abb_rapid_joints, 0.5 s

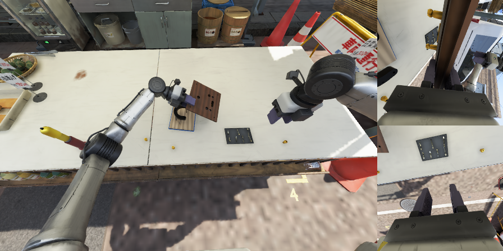R joints 98 66 -87 120 98 -97 54, 431 -324 298, -1 -1 -100, 0 -100 1, 40. L joints 58 15 -54 66 113 -72 16, 594 -31 179, -22 -89 -41, -14 -39 91, 22. Torso joints 303. Base. Head -2 63. Camera 223 -3 672, 45 -2 -89, -4 -100 0
T_ROB_R: MoveAbsJ [98.0,66.4,-87.4,119.6,97.8,-97.3,53.7], vmax, fine, tool0;
T_ROB_R: g_MoveTo 40.3;
T_ROB_L: MoveAbsJ [58.4,14.7,-54.4,65.5,112.7,-72.0,15.6], vmax, fine, tool0;
T_ROB_L: g_MoveTo 21.7;
Set_torso [302.6];
Set_base [0.0,0.0,0.0];
Set_head [-2.4,63.0];

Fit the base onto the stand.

T_ROB_R: MoveAbsJ [87.7,63.1,-92.2,116.1,87.2,-86.9,53.5], vmax, fine, tool0;
T_ROB_L: MoveAbsJ [45.7,21.7,-41.6,68.1,125.7,-74.6,5.8], vmax, fine, tool0;
T_ROB_L: g_MoveTo 0.0;
Set_torso [300.8];
Set_base [0.0,-0.2,0.0];
